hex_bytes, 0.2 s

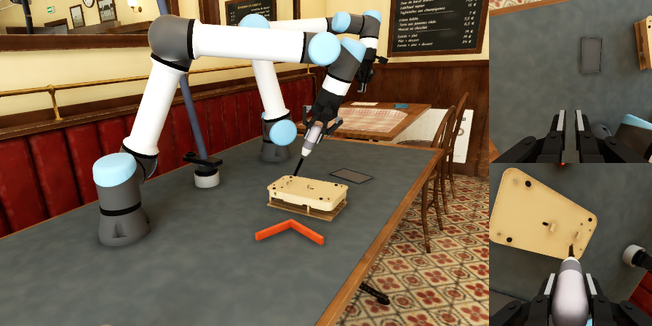R 207 262 1041, -35 92 19, -91 -38 15, 33. L 485 165 1425, -16 97 -20, -79 -25 -56, 11. Camera 1257, -2 32 95, 100 6 0

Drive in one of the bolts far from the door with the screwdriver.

83E75777B8DA8417FEB9D800801800800800800DE9
